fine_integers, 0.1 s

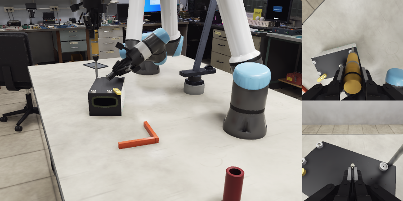R 405 -20 127, 84 0 -54, 0 -100 0, 2. L 449 -107 296, 1 0 -100, -64 -77 0, 30. Camera 755 1112 471, -40 -84 -36, -91 42 1
40535,-2049,12735,27556,-62,15048,170,44878,-10660,29562,29553,-10644,89,2963

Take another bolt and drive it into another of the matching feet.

40713,-2045,12465,27535,-59,15084,0,44912,-10647,29244,29559,-10645,70,32
